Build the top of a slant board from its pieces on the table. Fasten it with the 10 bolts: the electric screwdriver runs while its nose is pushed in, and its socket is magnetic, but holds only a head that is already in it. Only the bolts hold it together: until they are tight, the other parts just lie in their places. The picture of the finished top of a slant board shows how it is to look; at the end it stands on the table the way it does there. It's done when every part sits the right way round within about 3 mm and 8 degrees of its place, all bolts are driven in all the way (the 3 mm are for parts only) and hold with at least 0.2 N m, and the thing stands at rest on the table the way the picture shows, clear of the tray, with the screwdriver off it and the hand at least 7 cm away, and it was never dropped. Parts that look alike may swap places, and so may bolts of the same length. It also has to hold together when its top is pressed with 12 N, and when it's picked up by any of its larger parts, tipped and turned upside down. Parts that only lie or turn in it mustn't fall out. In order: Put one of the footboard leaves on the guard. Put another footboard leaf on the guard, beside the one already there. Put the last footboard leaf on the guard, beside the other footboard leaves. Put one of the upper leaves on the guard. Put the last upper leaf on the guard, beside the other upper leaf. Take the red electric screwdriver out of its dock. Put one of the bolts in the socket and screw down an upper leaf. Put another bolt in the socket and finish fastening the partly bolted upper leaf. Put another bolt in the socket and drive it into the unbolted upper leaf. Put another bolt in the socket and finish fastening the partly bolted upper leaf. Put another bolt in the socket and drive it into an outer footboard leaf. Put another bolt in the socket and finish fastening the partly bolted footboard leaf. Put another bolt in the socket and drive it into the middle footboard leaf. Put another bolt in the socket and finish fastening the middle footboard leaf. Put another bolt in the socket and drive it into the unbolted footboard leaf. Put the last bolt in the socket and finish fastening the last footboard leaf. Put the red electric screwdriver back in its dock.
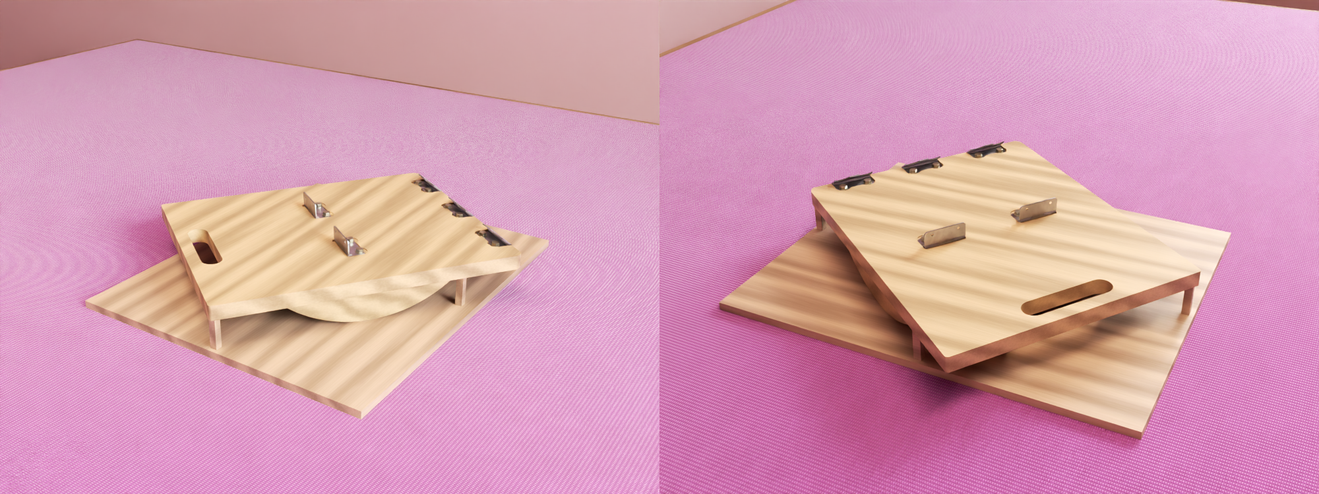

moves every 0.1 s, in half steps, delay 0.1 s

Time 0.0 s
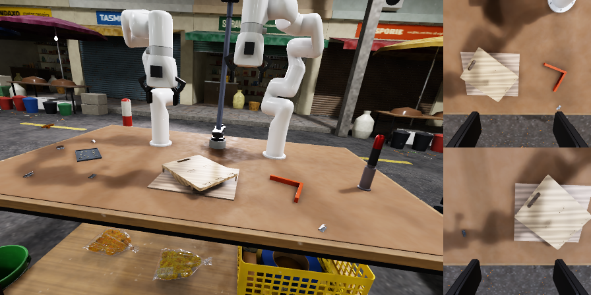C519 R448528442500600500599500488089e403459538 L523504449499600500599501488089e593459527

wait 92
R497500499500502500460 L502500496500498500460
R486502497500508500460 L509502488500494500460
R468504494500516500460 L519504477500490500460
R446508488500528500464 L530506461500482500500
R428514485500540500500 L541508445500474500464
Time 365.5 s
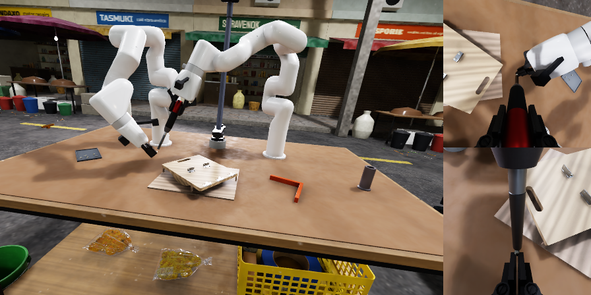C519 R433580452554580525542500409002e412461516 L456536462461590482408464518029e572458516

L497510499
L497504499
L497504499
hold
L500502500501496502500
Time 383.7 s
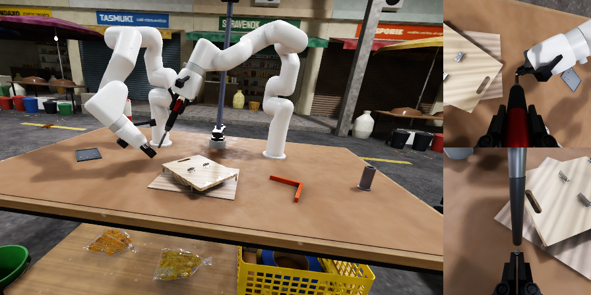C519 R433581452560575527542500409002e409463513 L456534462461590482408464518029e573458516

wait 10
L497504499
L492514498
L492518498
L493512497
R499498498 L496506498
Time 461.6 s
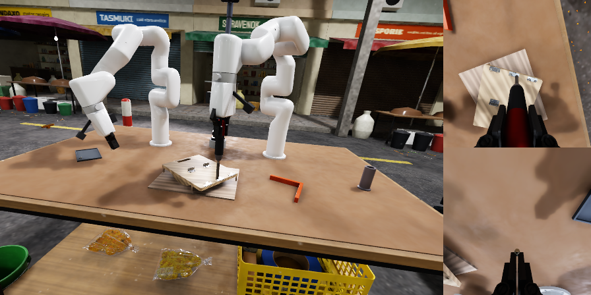C519 R389580464534593513425518564002e412458531 L503545417500600499452499412029e566461502

R534494487482442483500
R535496488481442481500
R534498491480446479500
R533496489480446479500
R533496489479446480500
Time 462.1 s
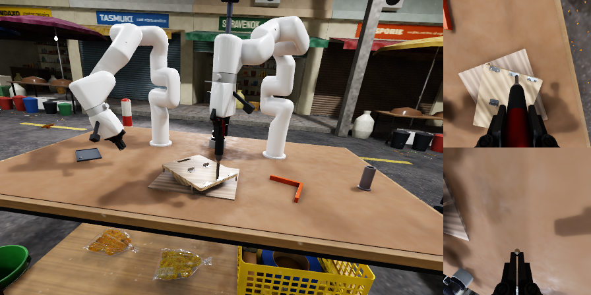C519 R398579461541589517409540512002e411459527 L503545417500600499453499412030e566461502

R533498489478444478500
R533498489478446478500
R534500491477446477500
R533500489475450478500
R533502489474450476500
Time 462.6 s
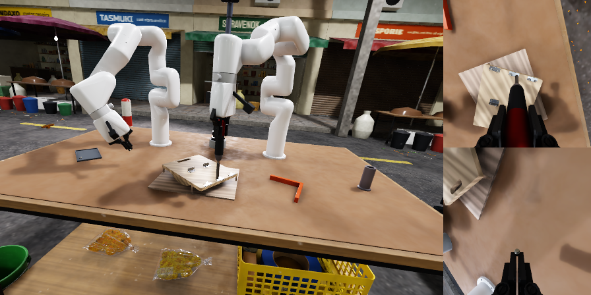C519 R407578458548585522426553458002e410460523 L503545417500600499452499412030e566461502

R532500488472448477500
R534502491473450474500
R533500489471452475500
R532504490471452475500
R532502488471452475500
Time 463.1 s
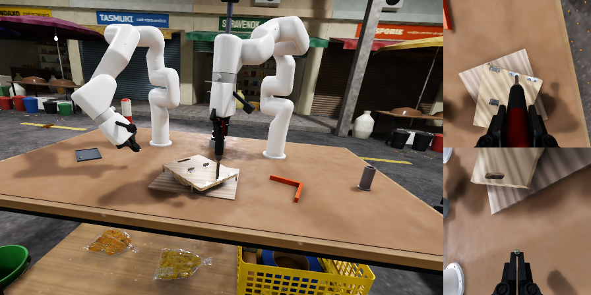C519 R417578455556579525469548418002e409461518 L503545417500600499452499412030e566461502

R533504489470452474500e485508479
R533504489467454473500
R531504489467458473500
R533504489468458475500
R532506495472464477500
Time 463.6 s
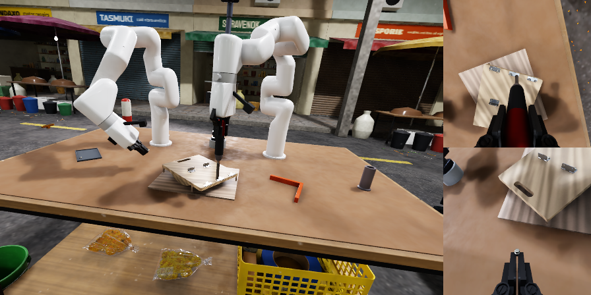C519 R426579452562573528518522404002e406463513 L503545417500600499452499412030e566461502

R531506498480472482500
R524506502486484488500
R518506503491492494500
R510506505
R503502501500498500500
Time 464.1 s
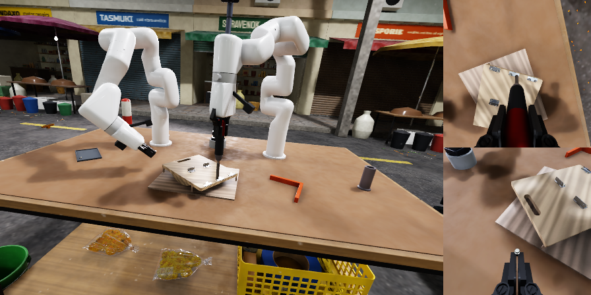C519 R433581452566569530541501409002e405465510 L503545417500600499452499412030e566461502

hold
R500500500
hold
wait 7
L503504501500496500500
L502500499500492500500
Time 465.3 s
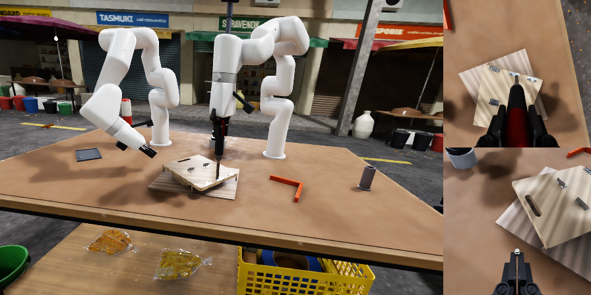C519 R433581452565569531542500409002e405465510 L503545417500600499452499412030e566461502

L500494500500492500500
L500492500
L500490500
hold
hold
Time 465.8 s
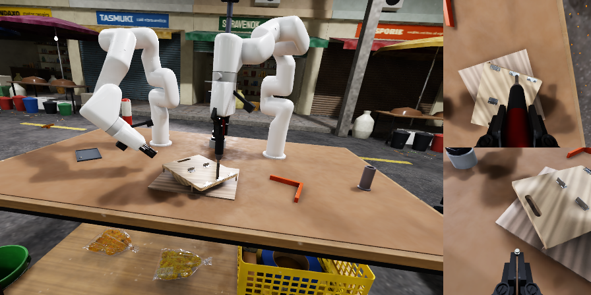C519 R433581452565569531542501409002e405465510 L503544417500600499456499410030e566461502

hold
hold
hold
L499496498
L499490498
L498482501500502500500
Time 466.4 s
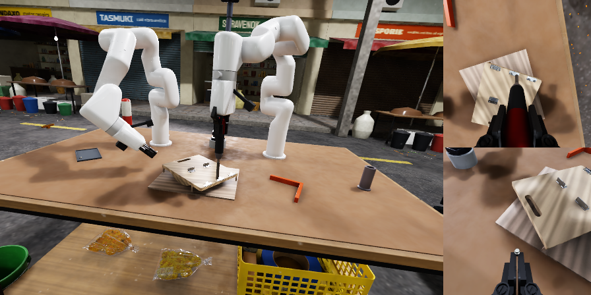C519 R433581452565569531542501409002e405465510 L503543417500600499456499410030e566461502

L490470511498508501500
L478462522496516505500
L462460537494530509500
L452464548493540511500
L442472558491548512500
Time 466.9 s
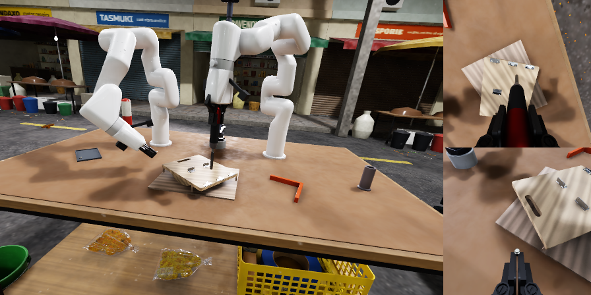C519 R433581452565569531542501409002e405465510 L498535422496600496445495417030e568460506

L436474564488552514500
L431482567487552513500
L433486566484552512500
L432490569481554511500
L432490569479554512500
